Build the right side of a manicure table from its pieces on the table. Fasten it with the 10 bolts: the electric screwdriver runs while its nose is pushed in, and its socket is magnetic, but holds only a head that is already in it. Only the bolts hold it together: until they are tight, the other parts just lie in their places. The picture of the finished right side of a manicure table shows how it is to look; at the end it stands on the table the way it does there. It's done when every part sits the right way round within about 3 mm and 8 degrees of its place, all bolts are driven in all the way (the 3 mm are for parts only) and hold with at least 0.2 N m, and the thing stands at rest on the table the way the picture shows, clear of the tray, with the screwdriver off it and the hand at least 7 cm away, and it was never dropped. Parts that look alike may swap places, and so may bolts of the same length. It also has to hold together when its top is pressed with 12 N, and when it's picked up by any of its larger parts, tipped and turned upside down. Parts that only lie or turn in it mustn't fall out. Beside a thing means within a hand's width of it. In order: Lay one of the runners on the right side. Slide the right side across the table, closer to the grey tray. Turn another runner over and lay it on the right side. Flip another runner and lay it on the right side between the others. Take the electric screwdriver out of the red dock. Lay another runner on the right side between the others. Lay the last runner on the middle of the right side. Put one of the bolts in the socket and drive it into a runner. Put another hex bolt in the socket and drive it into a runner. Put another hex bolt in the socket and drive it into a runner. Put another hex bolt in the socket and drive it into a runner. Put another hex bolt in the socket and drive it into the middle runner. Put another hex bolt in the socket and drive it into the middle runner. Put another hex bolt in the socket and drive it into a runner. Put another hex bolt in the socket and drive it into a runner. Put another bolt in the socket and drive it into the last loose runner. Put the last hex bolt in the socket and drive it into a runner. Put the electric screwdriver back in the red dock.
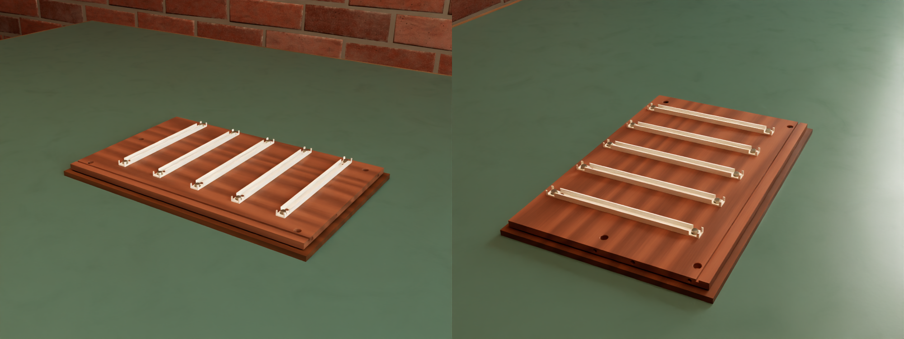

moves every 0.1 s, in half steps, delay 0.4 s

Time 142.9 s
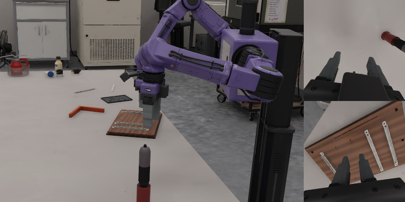C517 R494645700500600500462500408024e540527730 L500608545500600500463500407064e581573544

L489500390
L489504403
L491504425498500501497
L493504450
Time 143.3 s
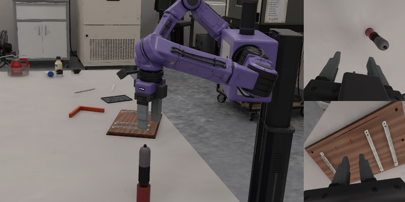C517 R494645700500600500462500408024e540527730 L498604525500600500449500414066e576571545

L495502472
hold
hold
hold
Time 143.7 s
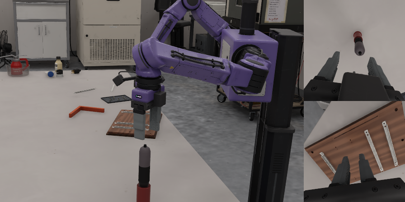C517 R493645700500600500462500408024e540527730 L497605511500600500449500414066e570569546

hold
hold
hold
hold
hold
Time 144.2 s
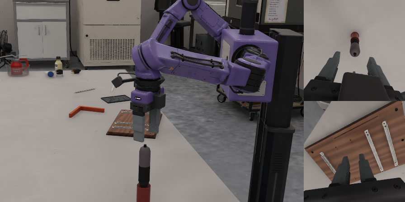C517 R494645700500600500462500408024e540527730 L497605509500600499449499414066e569569546

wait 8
L500500500500500500503
L500504500
L501514502500500500492
L500530500
L500546500500500500493
L497564499
L496578499500500500497
